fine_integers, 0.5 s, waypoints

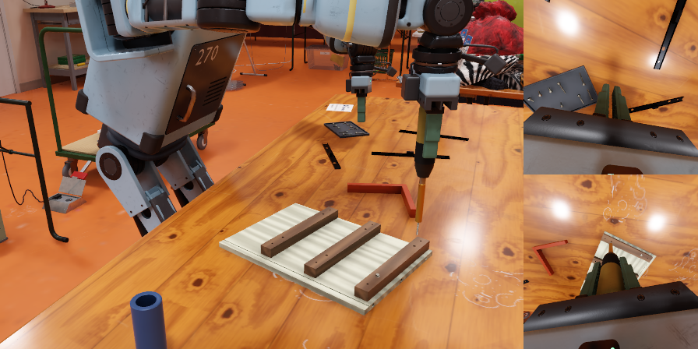R 649 -294 209, 0 1 -100, 35 -94 -1, 32. L 393 339 68, 9 -17 -98, 12 -98 18, 7. Base. Camera 730 -1104 471, -39 84 -37, 91 41 -2
64862,-29442,20900,-30864,-5519,-70,3220,39262,33903,6797,29596,1937,1128,740,0,0,0

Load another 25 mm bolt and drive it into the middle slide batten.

64833,-29532,20087,-30913,-5577,-112,0,33815,41283,4175,29988,9129,15,870,10,-21,0
